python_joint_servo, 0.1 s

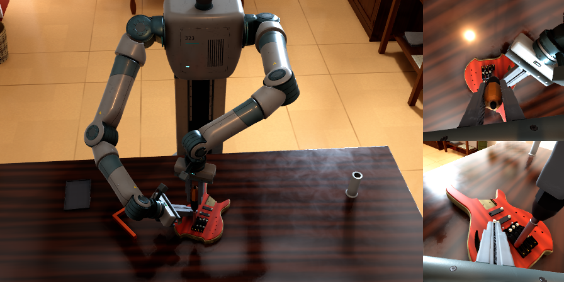R joints 50 25 -55 64 -74 85 -92, 605 -72 41, -36 73 -58, 90 44 0, 2. L joints 98 2 -112 73 -75 72 48, 656 -67 176, 0 -1 -100, -33 -94 1, 27. Torso joints 727. Base. Camera 1805 -134 1547, -72 7 -69, 8 100 3
right.servo_j([0.866, 0.439, -0.958, 1.115, -1.295, 1.492, -1.600])
right.gripper.move(0.002)
left.servo_j([1.716, 0.028, -1.954, 1.273, -1.317, 1.252, 0.836])
left.gripper.move(0.027)
torso.move(0.727)
base.move(0.000, 0.000, 0.000)

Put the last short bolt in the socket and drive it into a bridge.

right.servo_j([0.862, 0.436, -0.962, 1.108, -1.302, 1.487, -1.607])
right.gripper.move(0.000)
left.servo_j([1.730, 0.067, -1.920, 1.293, -1.271, 1.240, 0.807])
left.gripper.move(0.000)
torso.move(0.732)
